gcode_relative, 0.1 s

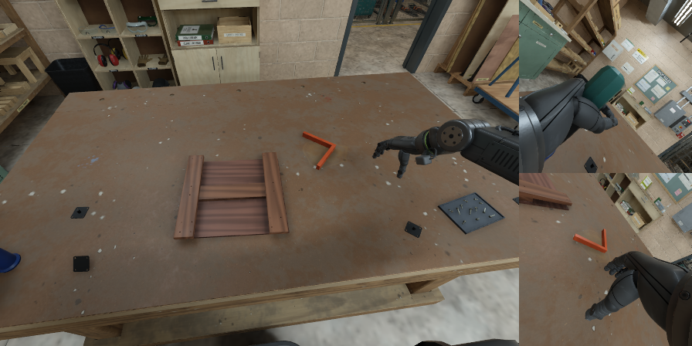R 542 -431 103, 0 0 -100, 94 34 0, 75, tips 12 -5 105, 18 83 106, 3 83 106, -10 84 102, -23 81 89. L 461 559 175, 76 -64 3, -64 -76 -7, 0, tips 14 -24 105, 17 -31 98, 5 -36 69, -9 -33 67, -19 -32 66. Base. Camera 131 -8 595, 65 -8 -76, -12 -99 0

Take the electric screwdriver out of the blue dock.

T1 G91 G1 X0.0 Y0.0 Z0.0 A0.0 B0.0 C0.0 S75.3
T2 G91 G1 X-0.1 Y0.2 Z18.2
T2 M100 (thumb) 1.2 -0.7 -0.3
T2 M100 (index) -0.1 1.5 -0.7
